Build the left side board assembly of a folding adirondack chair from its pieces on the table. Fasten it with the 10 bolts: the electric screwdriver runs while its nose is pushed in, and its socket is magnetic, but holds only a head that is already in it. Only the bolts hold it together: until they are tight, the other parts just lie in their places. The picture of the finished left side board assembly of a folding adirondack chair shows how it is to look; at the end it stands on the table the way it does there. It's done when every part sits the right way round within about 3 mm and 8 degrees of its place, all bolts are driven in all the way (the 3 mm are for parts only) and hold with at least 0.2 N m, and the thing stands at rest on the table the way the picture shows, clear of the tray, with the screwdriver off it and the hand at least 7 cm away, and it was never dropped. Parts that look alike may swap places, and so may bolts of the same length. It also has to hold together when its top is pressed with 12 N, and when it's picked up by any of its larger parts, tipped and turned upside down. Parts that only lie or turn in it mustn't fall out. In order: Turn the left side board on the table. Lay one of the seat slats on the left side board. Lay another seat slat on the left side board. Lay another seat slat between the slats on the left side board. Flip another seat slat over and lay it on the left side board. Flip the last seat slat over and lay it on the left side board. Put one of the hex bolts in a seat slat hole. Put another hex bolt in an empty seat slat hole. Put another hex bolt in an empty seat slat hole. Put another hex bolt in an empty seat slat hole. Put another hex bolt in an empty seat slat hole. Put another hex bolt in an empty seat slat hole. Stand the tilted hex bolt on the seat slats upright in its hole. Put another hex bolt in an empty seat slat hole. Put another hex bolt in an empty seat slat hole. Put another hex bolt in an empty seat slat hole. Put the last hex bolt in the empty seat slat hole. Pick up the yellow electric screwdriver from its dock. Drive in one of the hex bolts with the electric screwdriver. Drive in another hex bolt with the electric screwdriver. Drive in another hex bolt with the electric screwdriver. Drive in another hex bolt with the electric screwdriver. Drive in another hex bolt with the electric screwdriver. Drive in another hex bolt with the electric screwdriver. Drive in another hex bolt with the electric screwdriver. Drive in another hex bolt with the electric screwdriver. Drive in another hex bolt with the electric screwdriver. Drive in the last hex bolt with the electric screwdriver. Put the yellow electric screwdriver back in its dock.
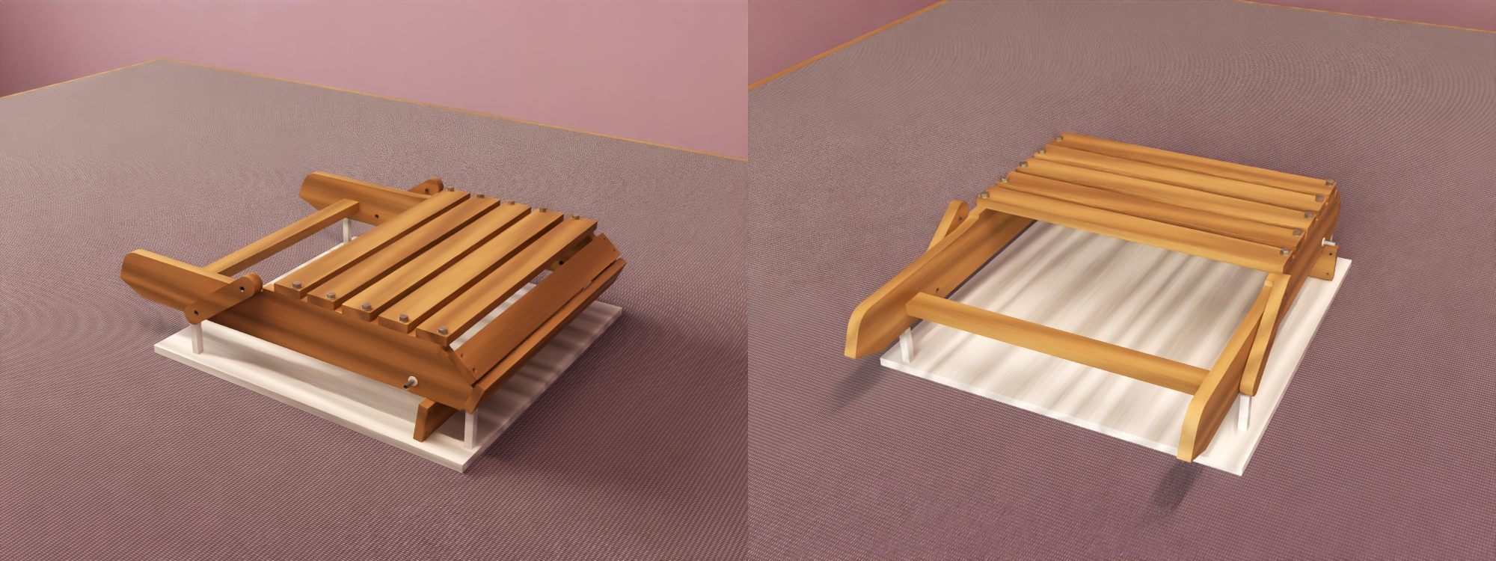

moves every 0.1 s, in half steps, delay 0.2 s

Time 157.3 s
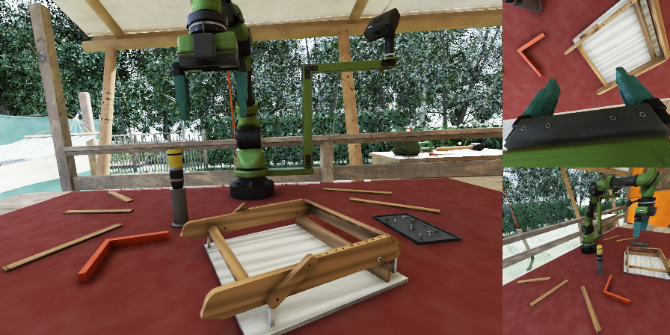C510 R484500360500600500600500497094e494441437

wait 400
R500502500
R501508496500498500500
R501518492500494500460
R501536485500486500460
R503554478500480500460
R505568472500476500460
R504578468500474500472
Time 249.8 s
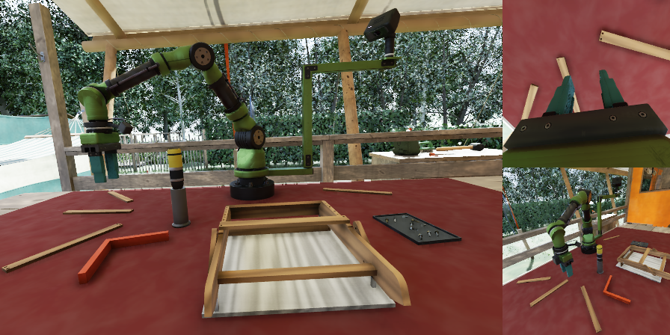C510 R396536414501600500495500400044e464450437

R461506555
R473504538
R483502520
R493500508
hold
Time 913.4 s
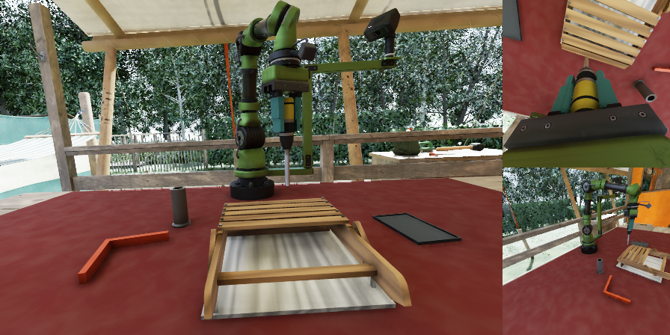C510 R519507386500600500414500450034e501435460

R403492521502524501500
R398492524502526501500
R398492524500528500500
R396494521500528500500
R396496521500526500500
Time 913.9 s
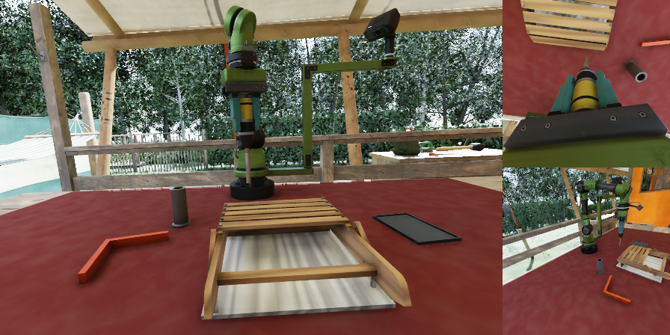C510 R494506392501600500405501470034e495434468

R398494522499526502500
R398492522499526502500
R401494520502526501500
R405498520502524501500
R423502517500520500500
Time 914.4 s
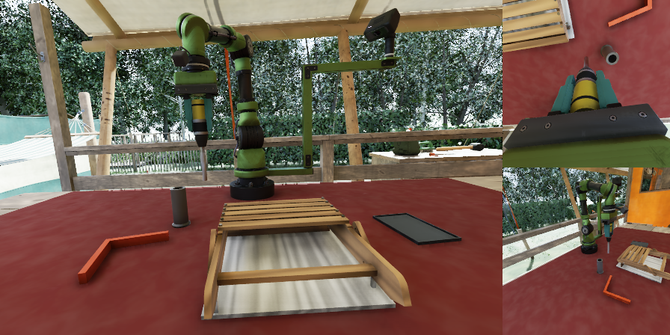C510 R466504398501600499400501495034e493434471

R444508511499514502500
R467520506499508502500
R487530502500504500500
R496542501
R500550500
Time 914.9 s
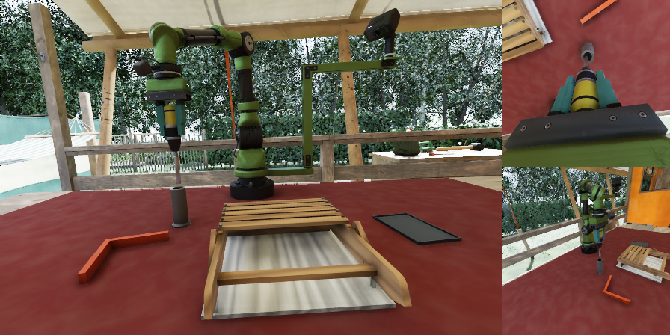C510 R450508401500600499400500509034e493434465

R500556500
R500556500
R500552500
R500544500
R500536500
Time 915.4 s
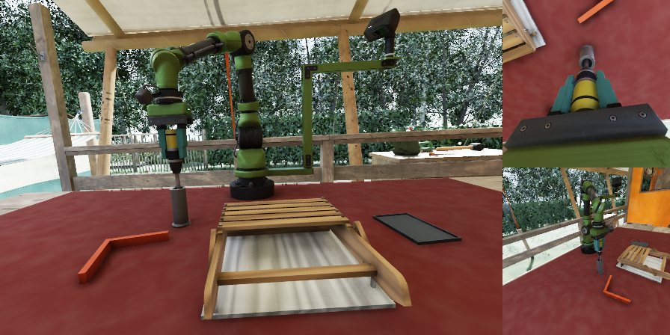C510 R450522401501600500400501509034e494435459

R500526500
R500520500
R500514500
R500512500
R500510500
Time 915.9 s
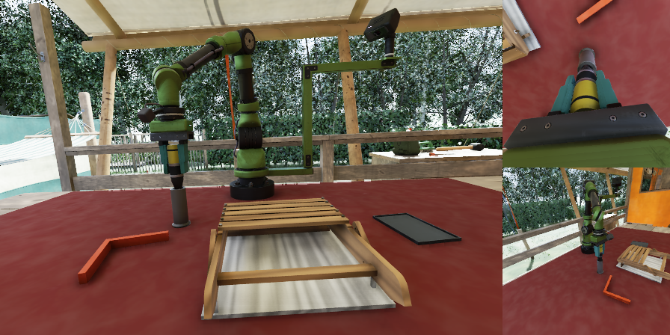C510 R450531401501600500400501509034e494436453

R500506500
R500504500
hold
R503500499
hold
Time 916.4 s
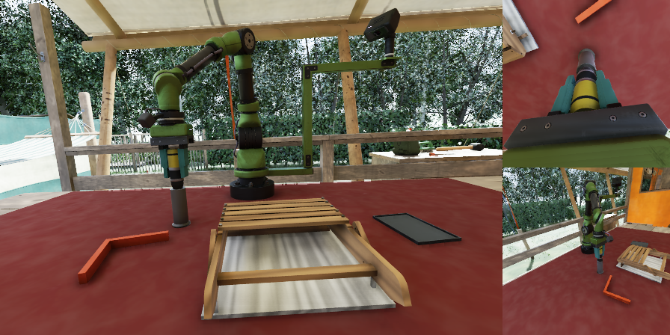C510 R450533401500600500400500509034e494436452

hold
hold
hold
R503502499498500499522
hold
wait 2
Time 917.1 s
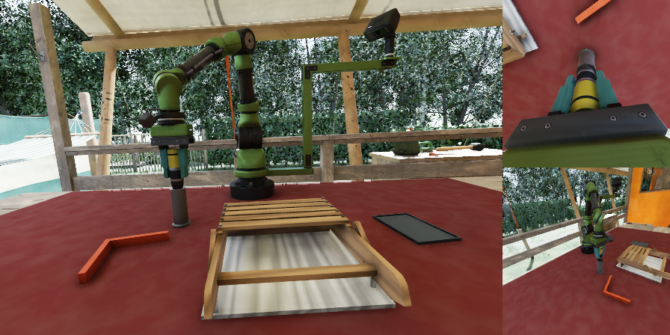C510 R450533401500600499400500509034e494436452

hold
hold
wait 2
R500496500
R500490500
R500478500
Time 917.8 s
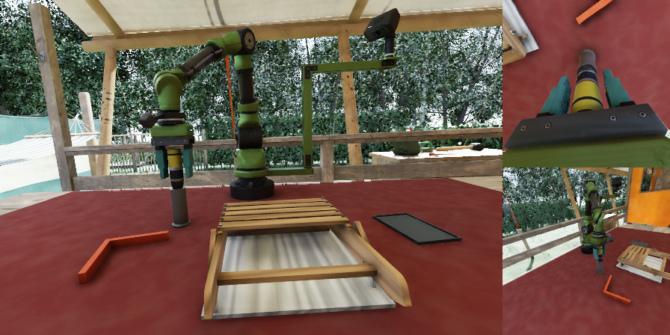C510 R450534401500600499400500509056e494436452

R498464499
R498452499
R500442500
R500440500
R500446500
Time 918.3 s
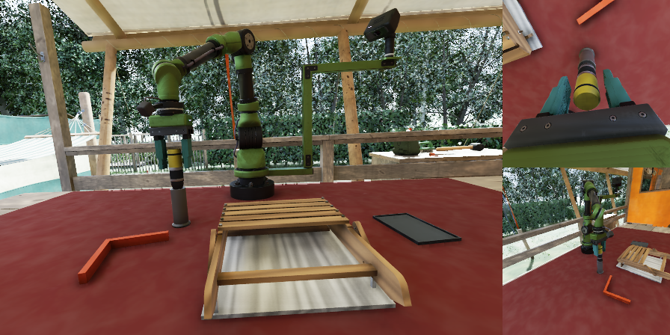C510 R450526401500600499400500509056e494435457

R499458502
R500472500
R500484500
R500494500
hold
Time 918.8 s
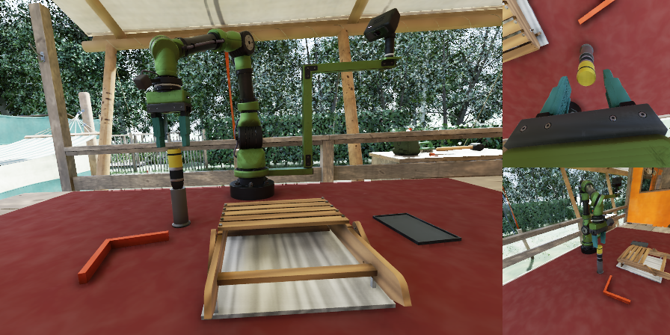C510 R450513401500600499400500509056e493435463

hold
hold
hold
hold
hold
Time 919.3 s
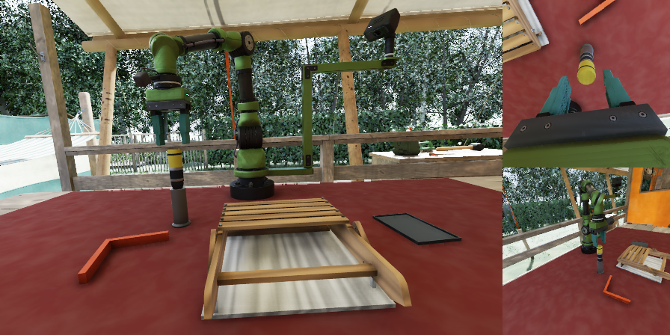C510 R450512401500600499400500509056e493435463

hold
hold
hold
hold
hold
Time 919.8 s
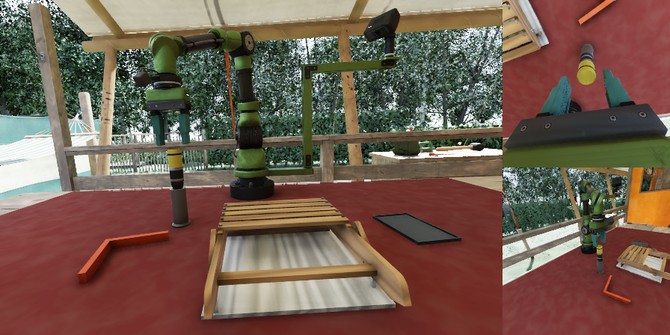C510 R450512401500600499400500509056e493435463

done
